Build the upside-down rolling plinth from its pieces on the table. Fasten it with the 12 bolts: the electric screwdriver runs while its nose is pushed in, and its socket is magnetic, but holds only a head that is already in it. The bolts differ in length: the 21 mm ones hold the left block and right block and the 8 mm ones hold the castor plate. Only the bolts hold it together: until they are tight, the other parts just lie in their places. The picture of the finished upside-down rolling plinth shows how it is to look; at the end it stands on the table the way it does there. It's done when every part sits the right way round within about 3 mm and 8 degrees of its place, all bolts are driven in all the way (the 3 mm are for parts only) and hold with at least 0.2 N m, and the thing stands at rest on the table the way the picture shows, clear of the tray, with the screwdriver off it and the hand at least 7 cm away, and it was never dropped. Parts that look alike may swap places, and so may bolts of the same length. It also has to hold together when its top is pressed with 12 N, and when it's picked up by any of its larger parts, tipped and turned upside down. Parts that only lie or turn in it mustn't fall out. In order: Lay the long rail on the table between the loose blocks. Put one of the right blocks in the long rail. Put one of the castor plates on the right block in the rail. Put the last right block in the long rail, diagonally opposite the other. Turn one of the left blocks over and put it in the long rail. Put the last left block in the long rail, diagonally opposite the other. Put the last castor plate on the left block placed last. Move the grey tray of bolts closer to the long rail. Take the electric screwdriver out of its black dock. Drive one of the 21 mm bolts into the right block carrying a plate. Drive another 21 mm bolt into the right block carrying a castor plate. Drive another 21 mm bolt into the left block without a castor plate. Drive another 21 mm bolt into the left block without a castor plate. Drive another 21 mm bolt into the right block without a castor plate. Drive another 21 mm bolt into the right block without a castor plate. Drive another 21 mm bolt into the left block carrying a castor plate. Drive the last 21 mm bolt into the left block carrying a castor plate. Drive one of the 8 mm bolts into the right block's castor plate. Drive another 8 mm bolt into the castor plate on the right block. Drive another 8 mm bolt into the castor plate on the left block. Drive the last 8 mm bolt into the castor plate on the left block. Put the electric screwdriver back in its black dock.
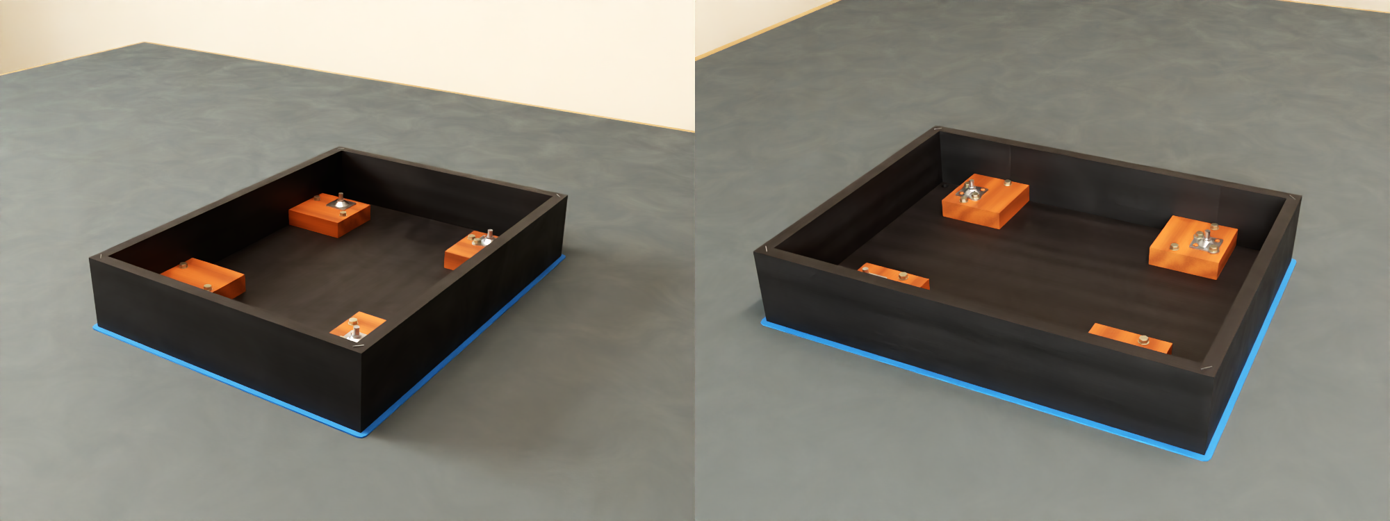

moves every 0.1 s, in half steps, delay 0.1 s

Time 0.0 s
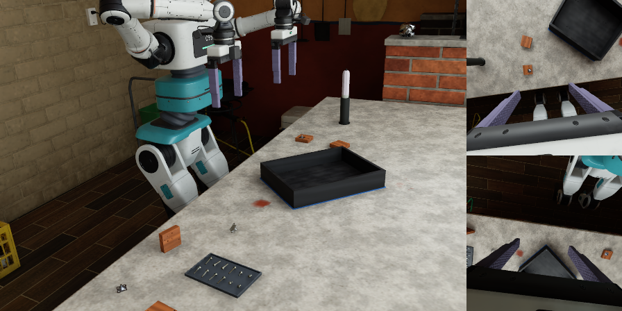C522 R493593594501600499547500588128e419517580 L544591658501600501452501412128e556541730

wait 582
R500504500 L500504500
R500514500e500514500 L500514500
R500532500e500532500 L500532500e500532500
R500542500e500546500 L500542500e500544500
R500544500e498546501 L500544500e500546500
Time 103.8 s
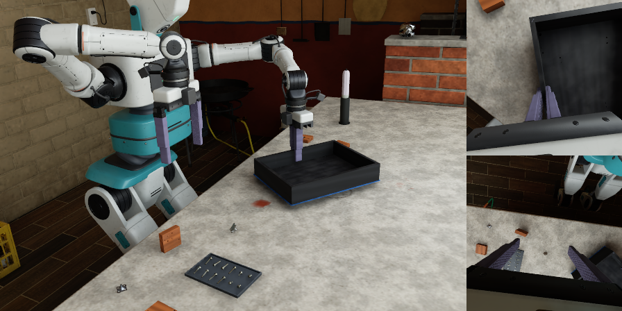C522 R464605518500600499548501588128e390528506 L544647601500600503544502410009e534566673

L437492490495482498500
L432492490495480498500
L430492494496482500500e498488492
L432494493497482499500
L433496492497480499500
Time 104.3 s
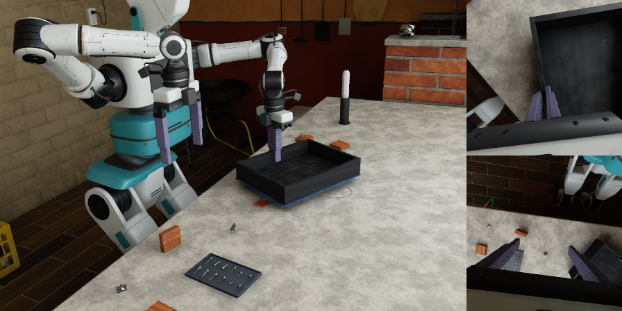C522 R464605518500600499548500588128e390529506 L525646599500600503561502421009e534564671

L434496489495480498500
L432498490495482498500
L431498488497482499500
L435498486497482499500
L437496485496482497500
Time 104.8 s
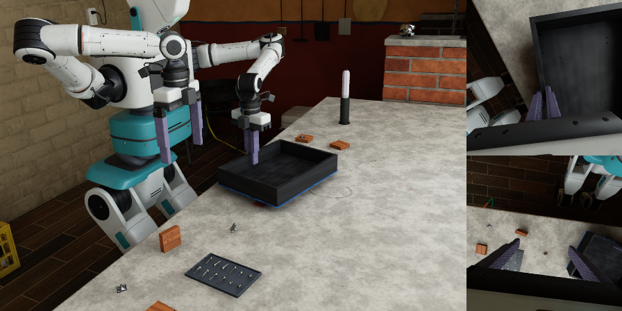C522 R464605518500600499548501588128e390529506 L506647597499600503575503434009e533564664

L438496484496480497500
L443498484496482497500
L446500487496484497500
L457506490496488497500
L470512492496492497500
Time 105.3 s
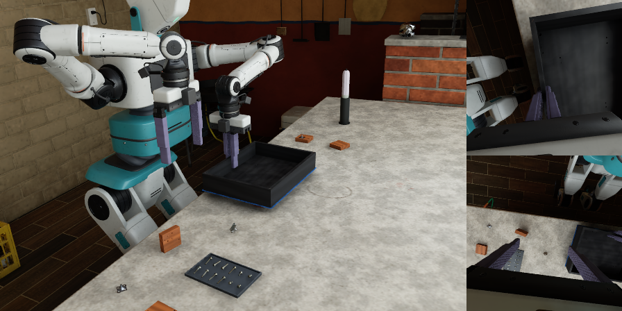C522 R464605518500600499548501588128e390529506 L490648593498600502586502448009e531565654

L482516496496494497500
L493518499497498495500
L499516498
L501510497497500495500
L501504497
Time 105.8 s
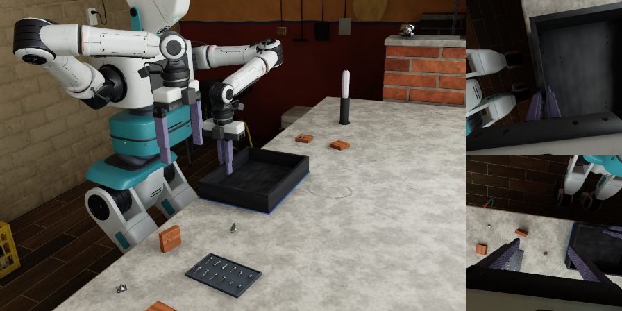C522 R464605518500600499548500588128e390529506 L488652592500600501587501451009e530567651

L500504500
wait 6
L500508500500500500521
hold
hold
hold
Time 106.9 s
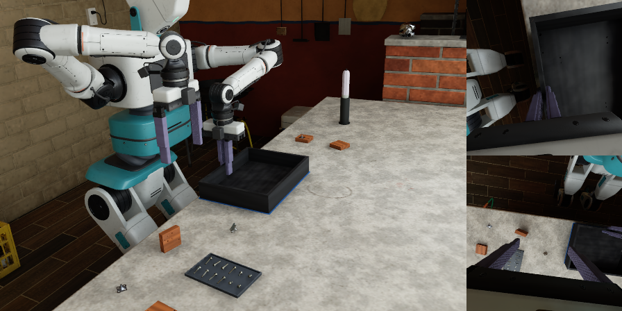C522 R464605519500600499548501588128e390529506 L488652592500600501587501451009e530567651

hold
hold
hold
hold
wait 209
L501494502
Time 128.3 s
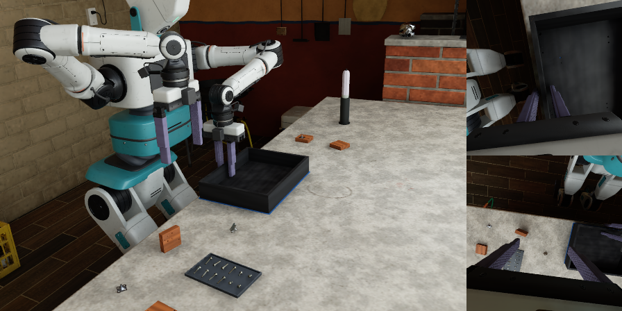C522 R464605518500600499548500588128e390529506 L488653592500600501587501451030e530568651

L501486502
L501472502
L501456502
L508444507500498500504
L519438513501494502500
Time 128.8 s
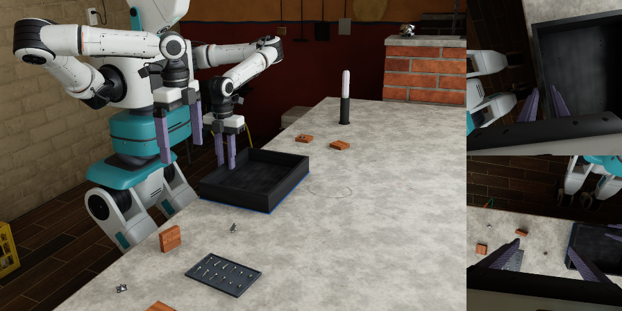C522 R464605518500600499548500588128e390529506 L489644593500600501587501451030e530563653

L534444520501488502500e506464540
L552460528500484500500
L566478536502480499505
L579492543502474499500
L586498546500472500504
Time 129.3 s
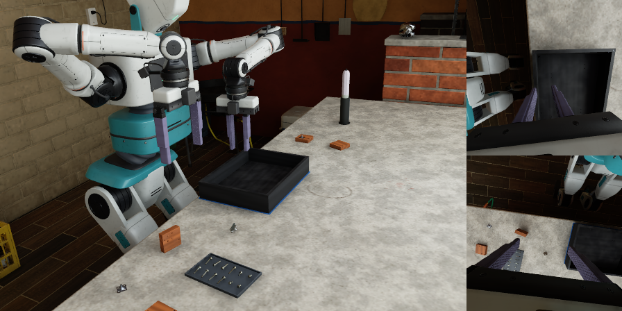C522 R464605518500600499548500588128e390528506 L504634602499600501594501467039e533558670

L589500548500472500500
L591502547502472499505
L589504548502472499500
L589504548500472500504
L591504547500472500500
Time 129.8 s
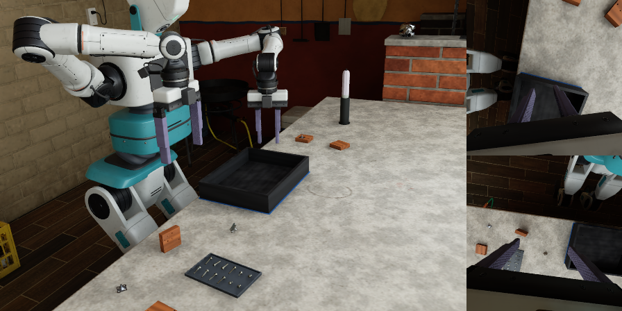C522 R464605518500600499548500588128e390528506 L529635615498600501600502494052e532560689

L593502546501472497504e492500539
Re500504500 L592500545501472497500
L592496545501472497505
L593496546502472499500e494500517
L591494547500472500504
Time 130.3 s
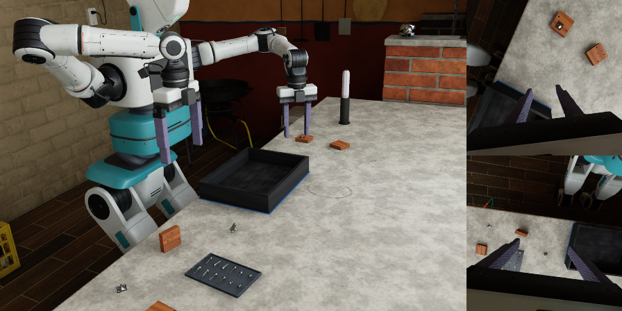C522 R464605518500600499548500588128e390528506 L555635628498600501598502521061e530562698

L588498549500472500500
L586498550501472497504
L583496550501472497500
L582498548501474497504
L580506544501476497500
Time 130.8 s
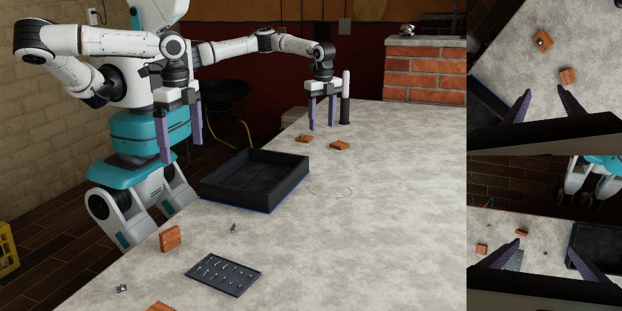C522 R464605518500600499548500588128e390528506 L578634642498600500589502546073e530563698

L573518539502478499500
L560530533502480499500
L544540521501486497503
L526544510501494497500
L514540504501498497500
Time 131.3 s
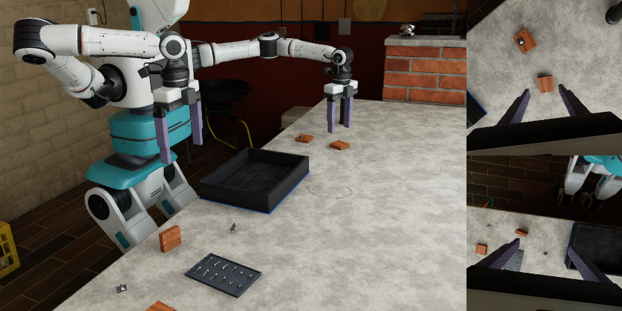C522 R464605519500600499548501588128e390528506 L592642650498600500580502560076e532568692

L504530503
L498518501
hold
hold
L502500499
hold
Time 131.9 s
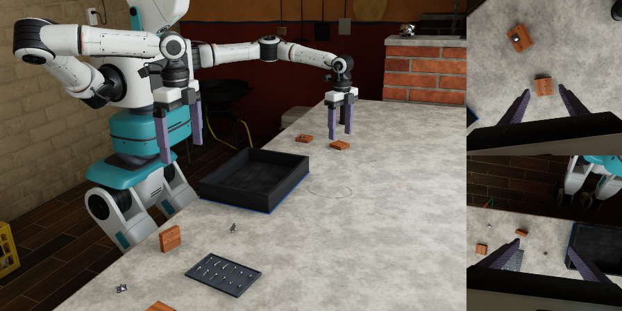C522 R464605518500600499548500588128e390528506 L593647650499600501580501560076e532570692

hold
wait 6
L500504500
L498510501
L498518501
L500528500
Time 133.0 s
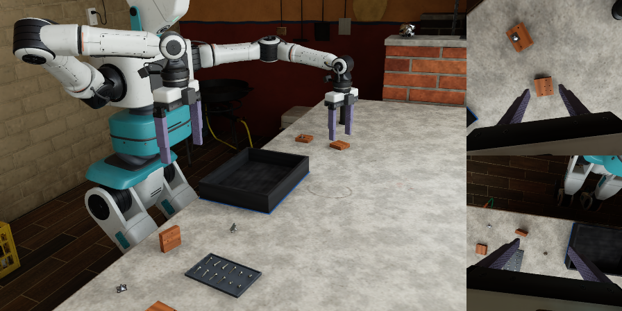C522 R464605518500600499548500588128e390528506 L593648650499600501580501560076e532571692

L499532498
L499530498e502506495
L499524498
L500516500
L501510502
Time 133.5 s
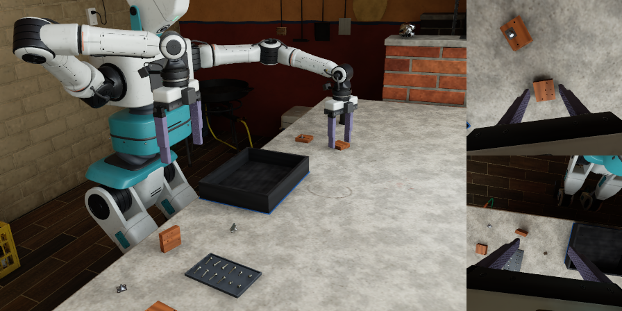C522 R464605518500600499548501588128e390528506 L592656650499600501580501560076e533573691

hold
hold
L500500500500498500464
hold
hold
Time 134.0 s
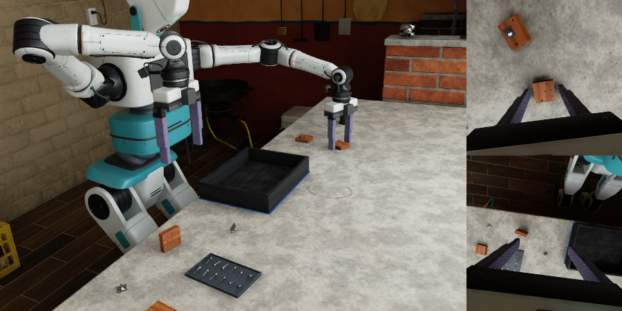C522 R464605518500600499548500588128e390528506 L593657650499600501580501560076e532573691

hold
hold
hold
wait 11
L499494498
L497486499
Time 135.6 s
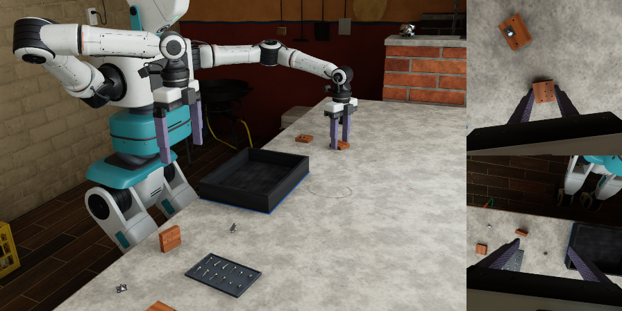C522 R464605518500600499548500588128e390528506 L593657650499600501580501560051e532573691

L498470501
L499452503
L496438497500504500500
L490432490500510500500
L480438477501518502500
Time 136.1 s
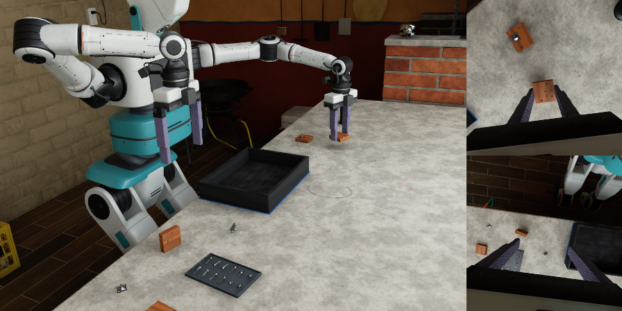C522 R464605518500600499548500588128e390528506 L592644649499600500581501559051e532567694

L471454461501528502500
L461472444501540502500
L453486433498552501500
L444496426498558501500
L440500422500560500500
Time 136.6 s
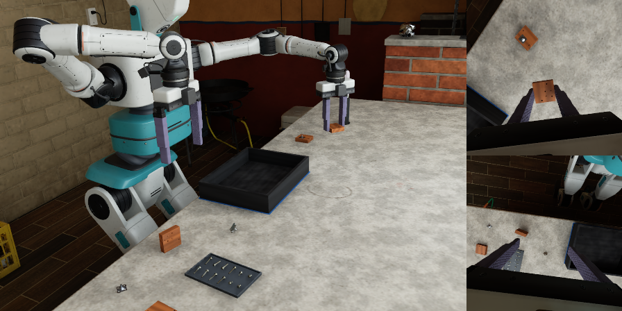C522 R464605518500600499548501588128e390528506 L582635636499600501597501525051e532564690

L437502421501562502500e505492468
L435502422499562503500
L437500421498562501500
L440502422500562500500
L442500422500560500500
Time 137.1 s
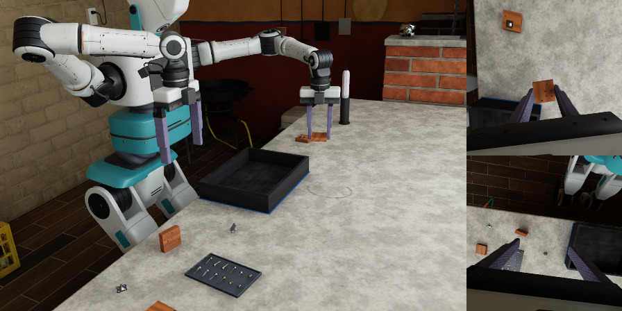C522 R464605519500600499548501588128e391528506 L565635614500600502594501466051e534563679

L441498421498560501500
L439496420498562501500
L437496421500562500500
L440500422500562500500
L443502420500562500500e487498427
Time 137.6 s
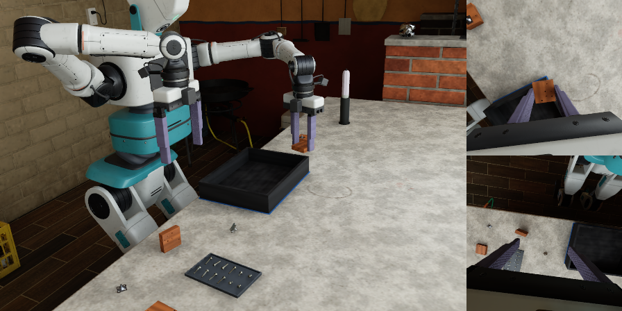C522 R464605518500600499548501588128e391528506 L548635591501600502558501418051e533563662

L445504419498560501500
L447502418498560501500
L444500417500562500500
L441502421499562498500
L439502424497560499500
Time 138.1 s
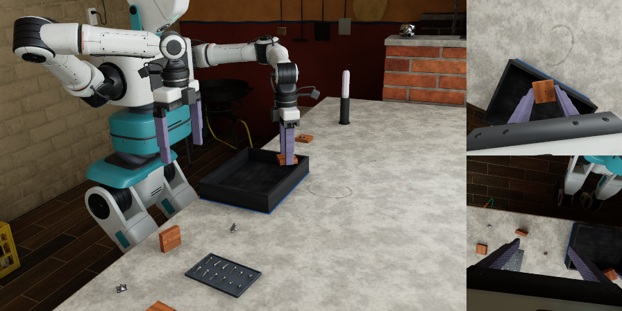C522 R464605518500600499548501588128e391528506 L532636568501600502502502400051e525564640

L442502429498558501500
L449510439500552500500
L462520453499542498500
L475532468497528499500
L485544481498516501500
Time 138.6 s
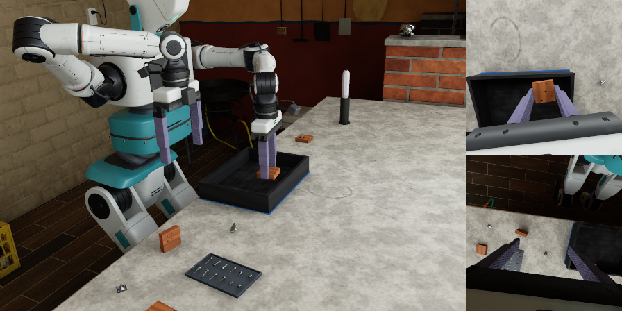C522 R464605518500600499548501588128e391528506 L519639552502600501455502411051e516568626

L492550491500508500500
L497546495
L498536501
L498522501
L500512500
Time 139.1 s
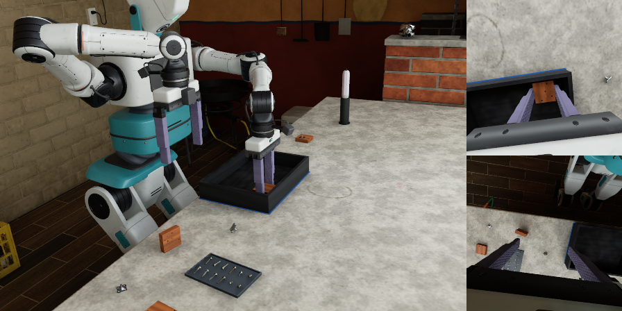C522 R464605518500600499548501588128e390528506 L517651550502600501450502413051e515574624

hold
hold
hold
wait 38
L502502499
L505504497
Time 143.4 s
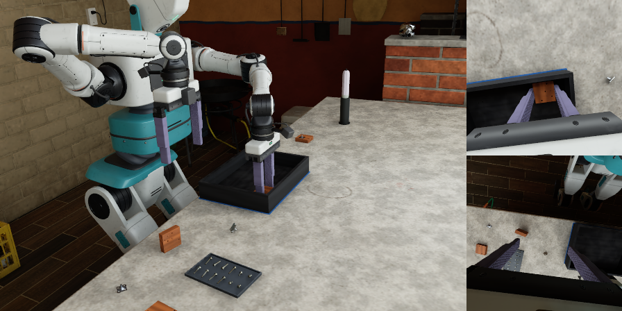C522 R464605518500600499548500588128e390528506 L517652550502600501451502413051e514574624

L506508494
L506510494
L505512497
L504510500
L502508499
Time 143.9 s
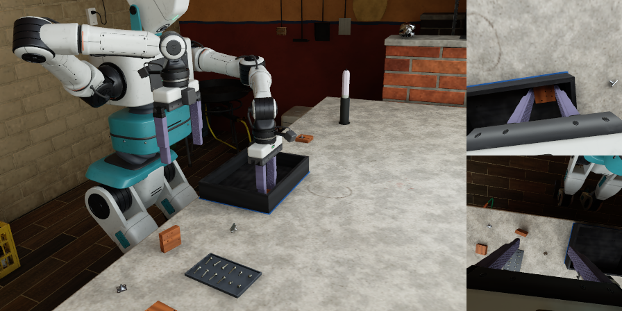C522 R464605518500600499548501588128e390528506 L519654549502600501451502413051e513576623

hold
L502504499
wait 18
L502504499500500500514
L502504499500500500511
hold
hold
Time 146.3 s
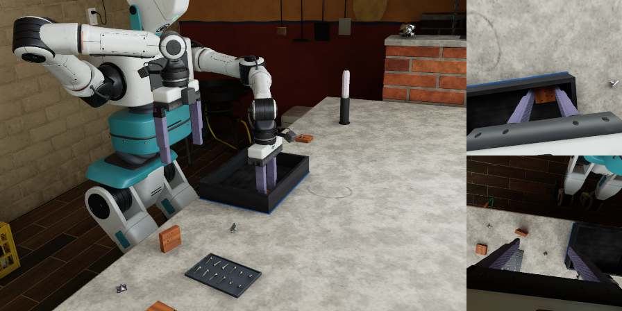C522 R464605518500600499548500588128e390528506 L519655548502600500451501413065e513576623

hold
hold
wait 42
R499500498
R499498494500502500500
R498496488499504498500
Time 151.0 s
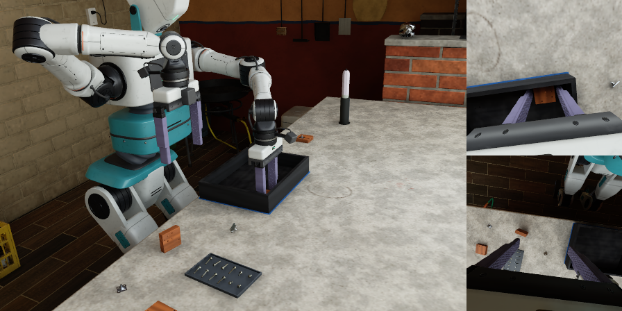C522 R464605518500600499549501587128e390528506 L519655549502600501451501413062e513576623

R494494481497506499500
R491492475496508497500e483498507
R490490469496510497500
R487488464496510497500e474498508
R481488458498512497500e470496508 L500500500
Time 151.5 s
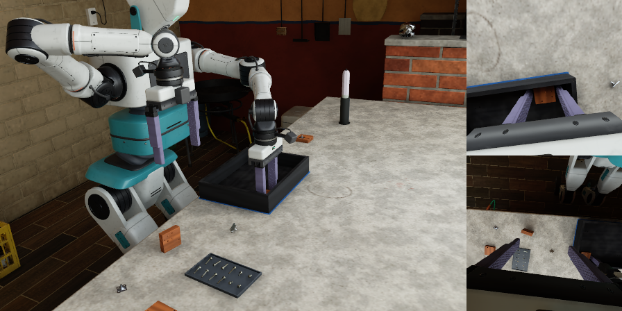C522 R461602510503600497555502583128e385528507 L519655549502600501451501413062e513576623

R479486454497514495500
R475484452495516496500e464502506
R472486449495518496500e465500511
R468486447497518495500e461506508
R464488444499520494500e458510507
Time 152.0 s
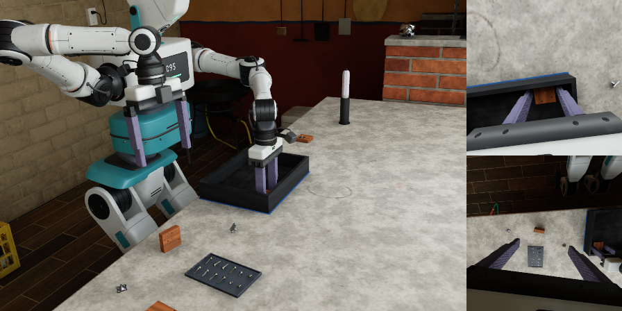C522 R454598497507600493568500573128e374530509 L519655549502600501451501413062e513576623

R461490444499520494500e459514509
R458494446499520494500e459518509
R455498449502520495500e458520507
R454500450503520494500
R453506453503520494500e462530505
